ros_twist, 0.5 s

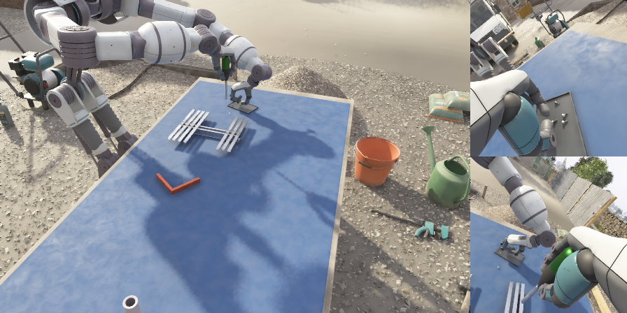R 744 -21 328, 8 18 -98, 32 93 19, 21, tips 22 35 153, 34 77 155, 9 77 154. L 719 292 18, -4 0 -100, 99 -10 -4, 0, tips 24 -44 133, 27 -73 135, 9 -55 93. Base. Camera 1231 -1426 968, -24 77 -59, 95 31 2

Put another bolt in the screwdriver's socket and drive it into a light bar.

right_twist: {linear: {x: 0.000, y: 0.000, z: 0.000}, angular: {x: 0.00, y: 0.00, z: 0.00}}
right_gripper: {position: 0.006}
right_thumb: {thumb_x: 0.000, thumb_y: 0.000, thumb_z: 0.000}
right_index: {index_x: 0.000, index_y: 0.000, index_z: 0.000}
right_middle: {middle_x: 0.000, middle_y: 0.000, middle_z: 0.000}
left_twist: {linear: {x: 0.000, y: 0.014, z: -0.018}, angular: {x: 0.01, y: -0.01, z: 0.02}}
left_gripper: {position: 0.000}
left_thumb: {thumb_x: 0.000, thumb_y: 0.000, thumb_z: 0.000}
left_index: {index_x: 0.000, index_y: 0.000, index_z: 0.000}
left_middle: {middle_x: 0.000, middle_y: 0.000, middle_z: 0.000}
cmd_vel: {linear: {x: 0.000, y: 0.000}, angular: {z: 0.000}}
